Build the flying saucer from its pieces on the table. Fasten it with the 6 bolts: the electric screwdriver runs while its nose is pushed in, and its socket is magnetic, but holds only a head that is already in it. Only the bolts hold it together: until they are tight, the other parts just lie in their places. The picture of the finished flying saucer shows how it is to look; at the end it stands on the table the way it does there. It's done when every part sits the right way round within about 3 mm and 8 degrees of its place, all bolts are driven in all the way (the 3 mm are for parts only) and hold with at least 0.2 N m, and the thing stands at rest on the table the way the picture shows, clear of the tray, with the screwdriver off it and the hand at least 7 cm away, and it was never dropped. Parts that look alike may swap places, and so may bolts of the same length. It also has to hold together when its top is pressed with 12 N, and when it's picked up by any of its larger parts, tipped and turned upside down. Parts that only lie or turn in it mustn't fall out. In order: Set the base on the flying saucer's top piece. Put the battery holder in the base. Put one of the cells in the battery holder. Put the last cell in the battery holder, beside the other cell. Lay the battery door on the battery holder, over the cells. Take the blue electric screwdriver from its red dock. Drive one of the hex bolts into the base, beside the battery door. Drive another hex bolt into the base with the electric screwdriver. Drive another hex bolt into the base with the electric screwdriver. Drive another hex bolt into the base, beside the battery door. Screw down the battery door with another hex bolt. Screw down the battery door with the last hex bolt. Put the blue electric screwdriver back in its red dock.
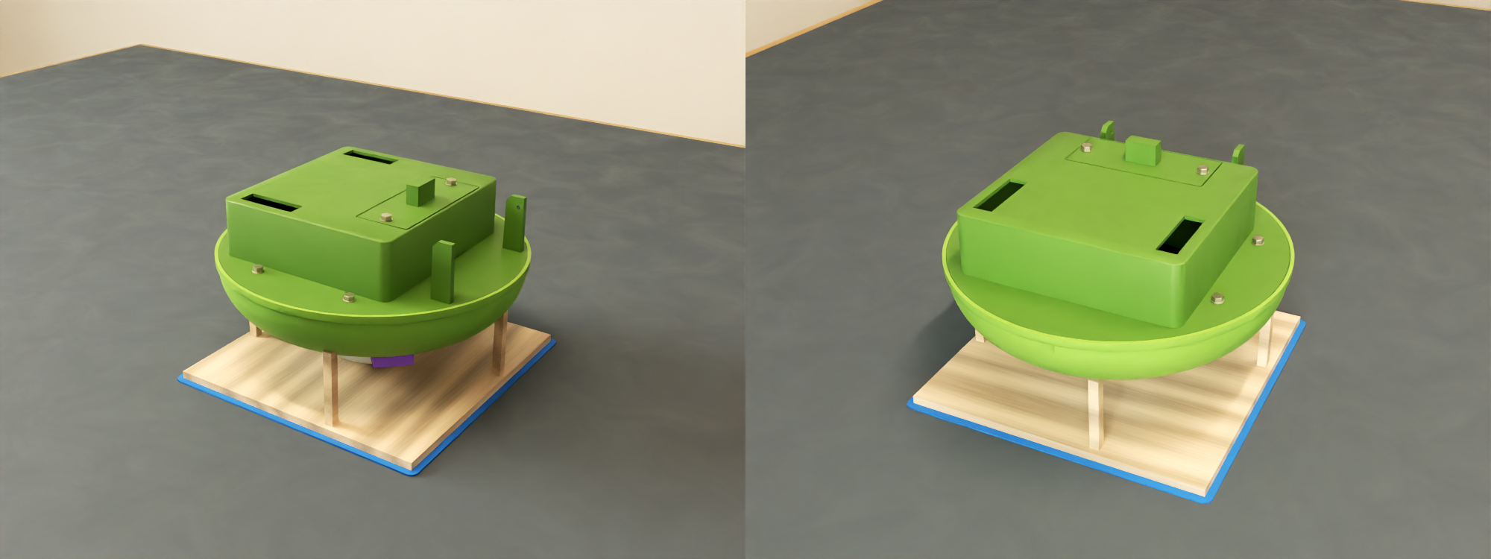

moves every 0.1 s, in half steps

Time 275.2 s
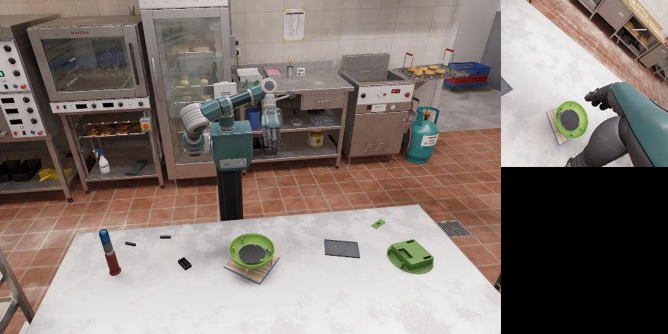C530 R516652564500600500511500401096t515488623i521606624m504606625r487607622l472604602e437623563

R500500503
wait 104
Ri501500500r500492501l500499501
Ri502500500m501500500r500462496l502480507
Rm502500500r502437471l505448498
Rr502447450l507438471
Ri501500500r502474451l505459452
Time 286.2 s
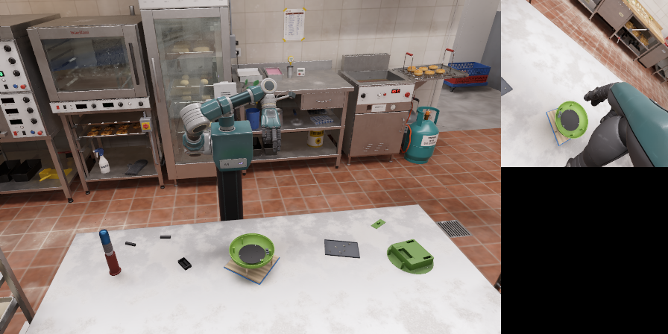C530 R516652564500600500511500401096t515488623i523606624m506606625r489544594l477552600e437623563

Rr501495473l502486462
Rl500500483
hold
Rr500501499l500501497
R501494502l501500498
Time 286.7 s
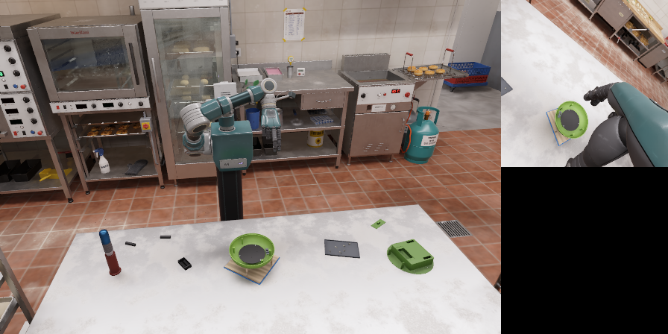C530 R516652564500600500511500401096t515488623i524605624m506606625r490540567l478539561e437623563

R501484502l501500499e500486500
R501472504e502470499
R501460504e500458497
R500450503e500450497
R501440502e499440498
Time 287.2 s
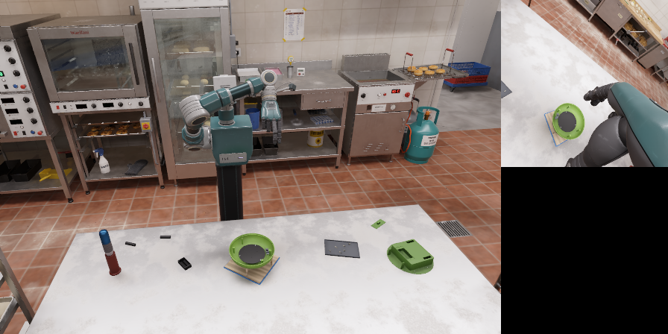C530 R516642564500600500511500401096t515488623i524605624m506606625r490540567l479539560e437615563

R501432502e500432497
R500430503e501426494
R501430504e501420489
R500430503e501418486
R501436502e502418480
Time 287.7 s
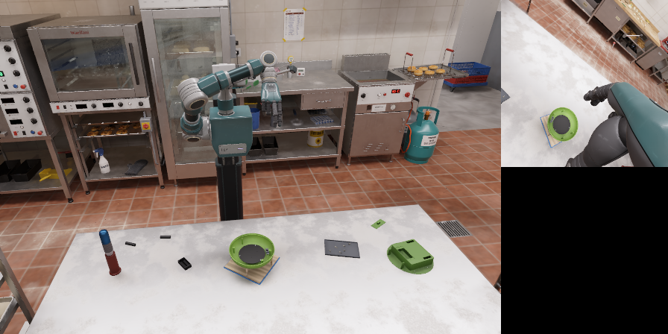C530 R516624564500600500511500401096t515488623i524605624m506606625r490540567l479539560e437600566

R501444502e502420475
R503454503e503428472
R501466504e503438472
R501478504e503452472
Re502470475
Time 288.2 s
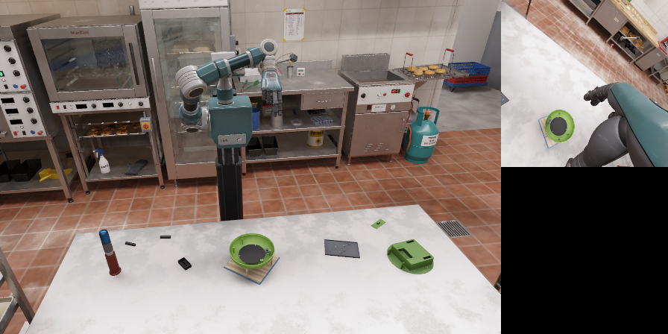C530 R517614564500600500511500401096t515488623i524605624m506606625r490540567l479539560e437588565

hold
hold
hold
hold
R500498503
B500501500
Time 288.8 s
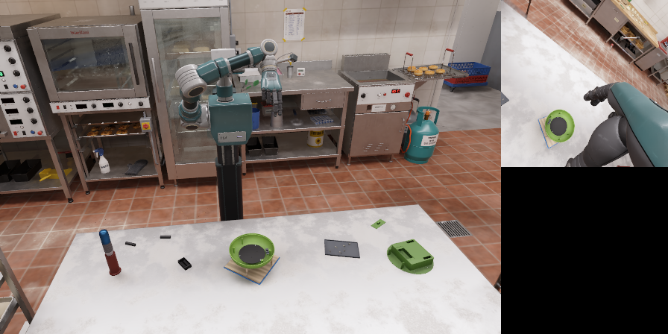C530 R516615564500600500511500401096t515488623i524605624m506606625r490540567l479539560e437586563

B500505501
B500514504
R505500503 B501524506
B501534509
B502543511
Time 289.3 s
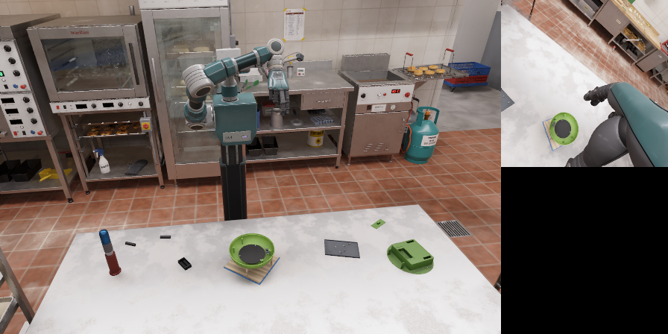C530 R526614565500600500512500401096t515488623i524605624m506606625r490540567l479539560e448586564

B501550513
B501555513
B501558514
B502561515
B502562516
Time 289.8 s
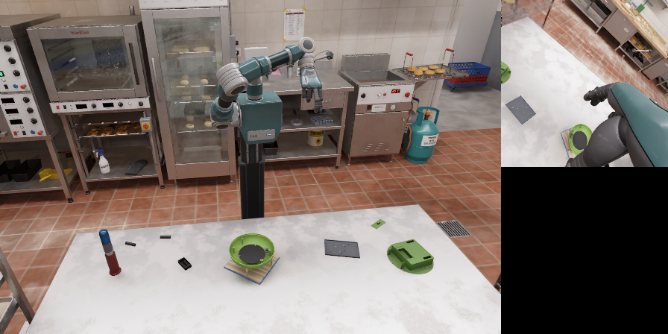C530 R559614572500600500517500402096t515488623i524605624m506606625r490540567l479539560e480586566

B501561516
B501559515
B501555514
B502550512
B501543511
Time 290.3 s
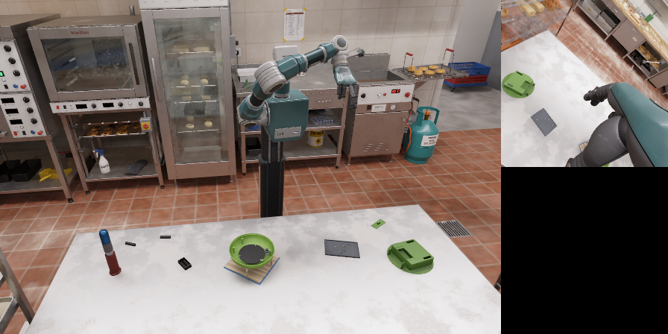C530 R593615580500600500522500403096t515488623i524605624m506606625r490540567l479539560e514586570

B501536509
B501527507
B501517504
B500508502
B501505501
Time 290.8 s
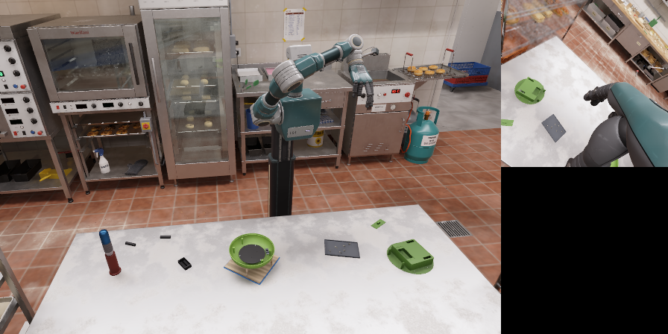C530 R607615584500600500525500403096t515488623i524605624m506606625r490540567l479539560e528586572

B502511503
B504521505
B505532508
B507541510
B508548511
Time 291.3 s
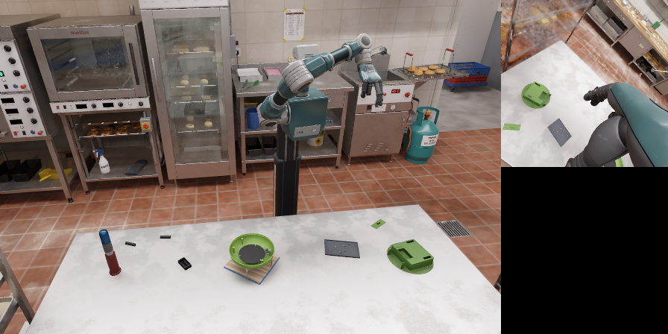C530 R616614585500600500526500403096t515488623i524605624m506606625r490540567l479539560e542586573

B509553512
B509557513
B509560514
B510562515
B510562515
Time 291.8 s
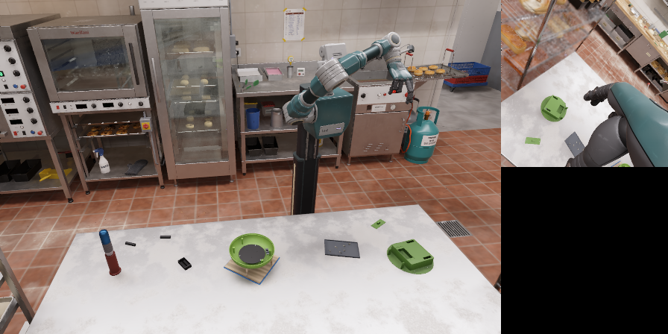C530 R653615593500600500531500405096t515488623i524605624m506606625r490540567l479539560e576586576

B510560514
B509557513
B508552512
B507546511
B506539509
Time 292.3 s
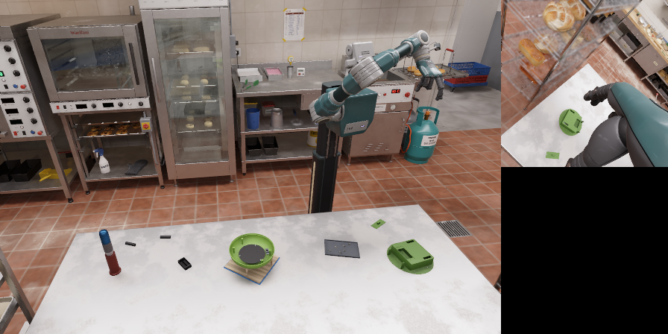C530 R685615601500600500536500407096t515488623i524605624m506606625r490540567l479539560e608586580

B505531507
B504522505
B502512503
hold
hold
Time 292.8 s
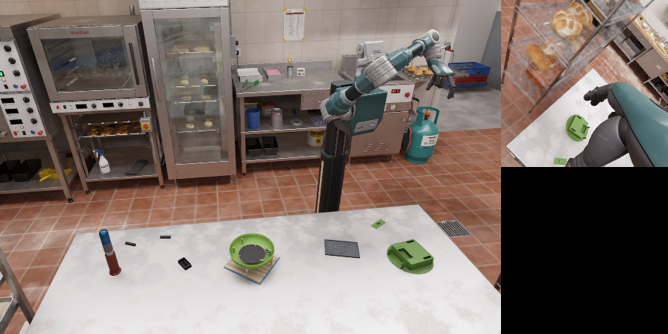C530 R696615605500600500537500407096t515488623i524605624m506606625r490540567l479539560e619586582

hold
hold
hold
hold
hold
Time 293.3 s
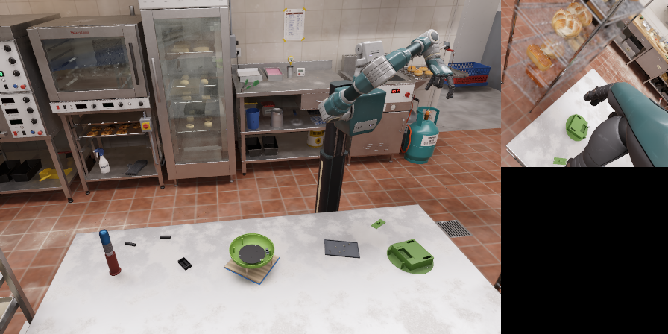C530 R695615604500600500537500407096t515488623i524605624m506606625r490540567l479539560e619586582

hold
hold
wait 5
R501504504504498499500
R505512509512498498500
R506520513520496499500e497510487
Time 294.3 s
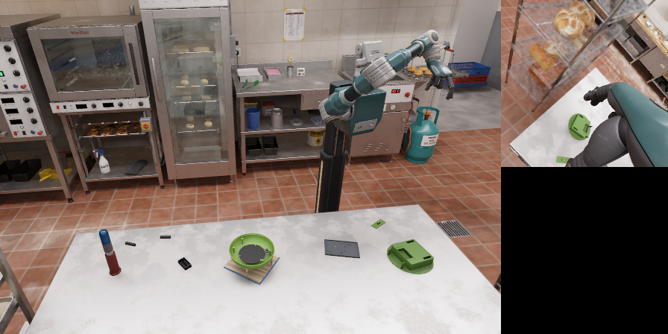C530 R696616605501600504538503408096t515488623i524605624m506606625r490540567l479539560e620587581

R507526518526494500500
R509528524534494498500e492518478
R510532531541494497500e491524474
R509530536549494496500e490530469
R510528544557496494500e491538464
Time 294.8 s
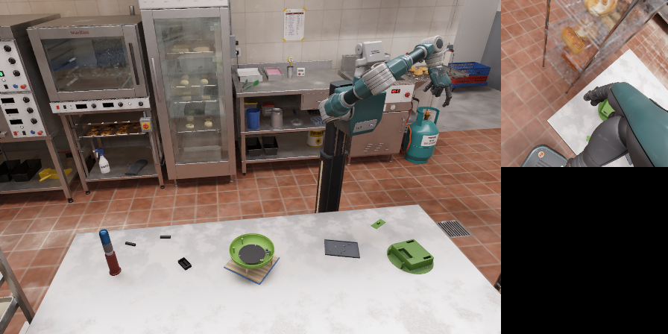C530 R698623613501593536543532416096t515488623i524605624m506606625r490540567l479539560e618593576

R511522548566500495500e488542461
R512512549573502494500e486548457
R514498551581506495500e484554456
R514482545589510494500e482562456
R518464534594516495500e477568457
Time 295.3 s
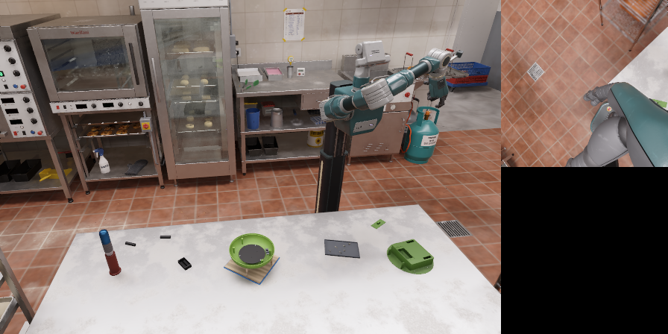C530 R702623627507550586544576452096t515488623i524605624m506606625r490540567l479539560e614605565

R522450518600524498500e476572458
R529440494606530503500e474576459
R536436462610534508500e471582462
R543440426614540512500e469586466
R547454391616544518500e466590471
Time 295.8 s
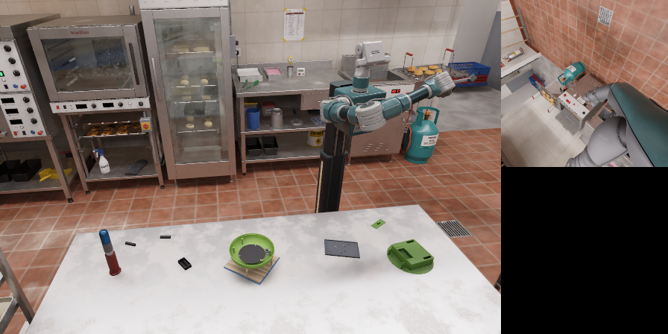C530 R711604621534462586537590524096t515488623i524605624m506606625r490540567l479539560e607624555

R552478359617548525500e464592475
R552514330618552533500e462594479
R548558313618554540500e457594486
R537608306616554547500
R522658310616552552500e455596498
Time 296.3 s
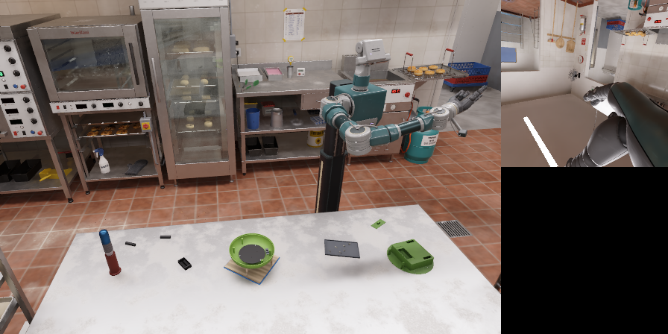C530 R725611574574433496542542580096t515488623i524605624m506606625r490540567l479539560e597647551

R502700327612550558500
R482756346599554566500
R461762368580554572500e459556510
R449724397564546569500e471528506
R440670427558536561500e481502502
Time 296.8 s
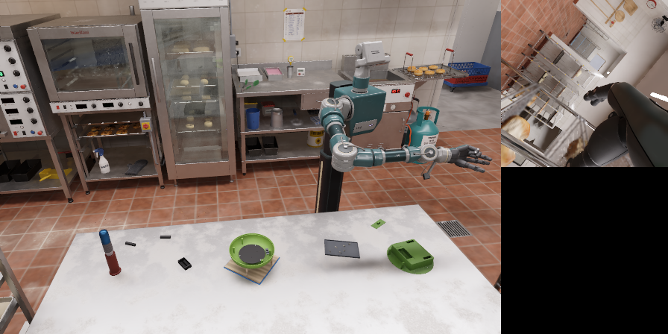C530 R719672532572511431568508573096t515488623i524605624m506606625r490540567l479539560e586664553

R437628446560534551500
R436596457561532543500e489482496
R436576470559530537500
R431568482559526534500
R426570491558526533500
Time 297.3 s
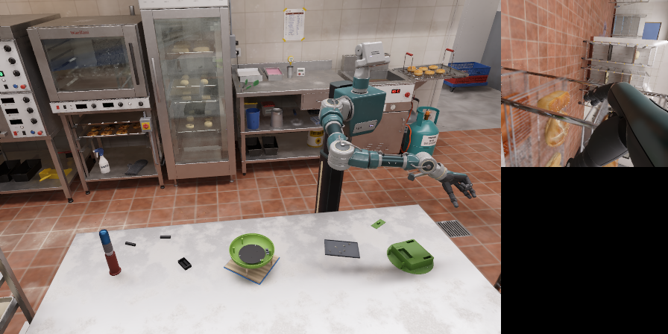C530 R700701522538569439584502555096t515488623i524605624m506606625r490540567l479539560e583661552

R425568500558526530500
R430558509556524527500e487500503
R436546514550520523500
R444534517545516520500
R454526520540512517500e493502501
